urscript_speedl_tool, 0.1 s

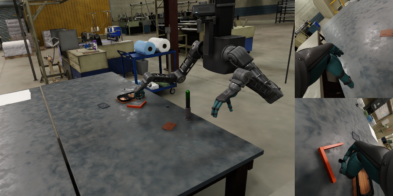R -125 715 1846, 3 97 26, -99 7 -15, 1, tips 18 35 106, 19 56 108, 7 45 63, -10 43 56. L 377 546 1117, 0 100 0, 95 0 32, 96, tips 15 12 123, 21 -106 124, 4 -106 125, -13 -107 122. Base. Camera 772, -3 36 93, 100 8 0

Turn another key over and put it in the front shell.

speedl(in_tool([-0.168, 0.126, 0.021, 0.12, -0.32, -0.02]), a=5) # right
rq_move(255) # right
set_thumb([0.000, 0.000, 0.000]) # right
set_index([0.000, 0.000, 0.000]) # right
set_middle([0.000, 0.000, 0.000]) # right
set_ring([0.000, 0.000, 0.000]) # right
speedl(in_tool([0.000, 0.000, 0.000, 0.00, 0.00, 0.00]), a=5) # left
rq_move(0) # left
set_thumb([0.000, 0.000, 0.000]) # left
set_index([0.000, 0.000, 0.000]) # left
set_middle([0.000, 0.000, 0.000]) # left
set_ring([0.000, 0.000, 0.000]) # left
set_base([0.000, 0.000, 0.00])
